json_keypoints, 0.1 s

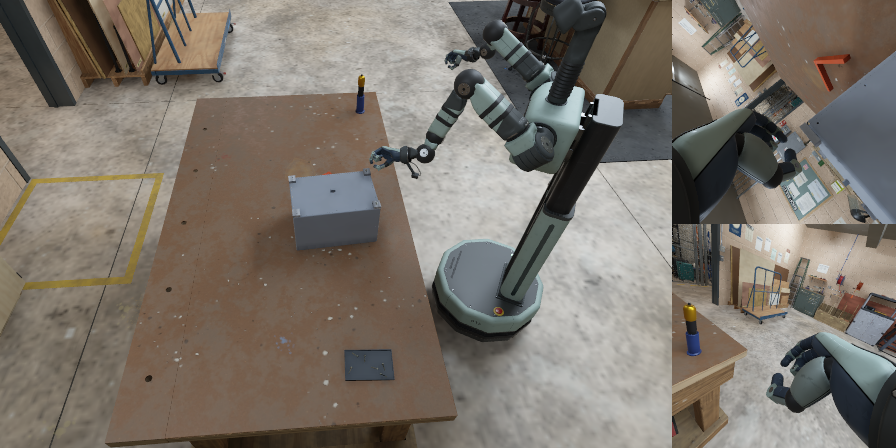R 523 -480 267, 52 27 -81, 68 -71 20, 5, tips 14 26 91, 15 52 92, 5 36 62, -8 34 55. L 585 289 224, 59 75 -29, -78 63 4, 5, tips 15 -27 90, 15 -52 92, 6 -37 62, -9 -34 55. Base. Camera 176 1439 1251, 29 -60 -75, -90 -44 0
{"right": {"points": [460.6, -513.4, 363.7, 514.6, -471.5, 264.3, 531.8, -489.4, 269.3], "thumb": [14.5, 26.3, 90.6], "index": [15.1, 52.3, 91.7], "middle": [5.4, 36.2, 62.4], "ring": [-8.2, 33.7, 55.3]}, "left": {"points": [513.8, 199.1, 258.8, 575.0, 297.2, 224.3, 594.8, 281.2, 223.4], "thumb": [14.8, -26.5, 90.3], "index": [14.9, -52.5, 91.7], "middle": [5.6, -36.6, 61.8], "ring": [-8.7, -34.1, 55.2]}, "base": [0.0, 0.0, 0.000]}

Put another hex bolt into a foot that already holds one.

{"right": {"points": [460.4, -513.3, 363.9, 514.5, -471.5, 264.6, 531.4, -489.0, 269.5], "thumb": [14.6, 26.8, 90.6], "middle": [5.4, 36.2, 62.5], "ring": [-8.2, 33.6, 54.6]}, "left": {"points": [512.6, 208.0, 278.6, 569.1, 307.2, 240.0, 587.5, 294.2, 240.1], "thumb": [14.8, -29.6, 89.3], "index": [15.4, -48.9, 90.2], "middle": [5.6, -36.6, 61.9], "ring": [-8.7, -34.2, 54.8]}, "base": [-0.1, 0.3, 0.000]}
